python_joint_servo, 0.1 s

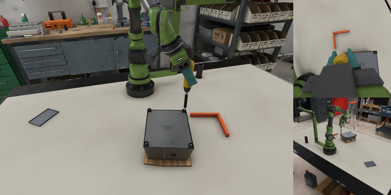R joints 27 3 31 111 11 72 -108, 360 126 238, 11 49 -86, 98 -21 0, 35. Camera 825 -128 505, -82 16 -56, 22 97 -4
arm.servo_j([0.464, 0.054, 0.538, 1.937, 0.198, 1.262, -1.887])
arm.gripper.move(0.035)

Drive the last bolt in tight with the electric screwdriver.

arm.servo_j([0.465, 0.054, 0.537, 1.939, 0.195, 1.260, -1.889])
arm.gripper.move(0.000)
